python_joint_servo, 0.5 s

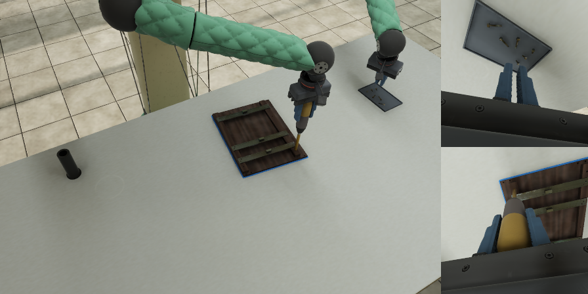R joints 81 9 -103 72 -94 74 -107, 852 133 191, 0 0 -100, -14 -99 0, 35. L joints 55 59 -78 83 61 -83 138, 760 587 79, -10 29 -95, -94 -34 0, 9. Torso joints 846. Base. Camera 1433 -460 966, -58 30 -76, 47 88 -1
right.servo_j([1.422, 0.151, -1.793, 1.253, -1.643, 1.289, -1.874])
right.gripper.move(0.035)
left.servo_j([0.966, 1.024, -1.358, 1.440, 1.068, -1.445, 2.402])
left.gripper.move(0.009)
torso.move(0.846)
base.move(0.000, 0.000, 0.000)

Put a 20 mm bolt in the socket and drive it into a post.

right.servo_j([1.405, 0.152, -1.778, 1.248, -1.661, 1.295, -1.878])
right.gripper.move(0.025)
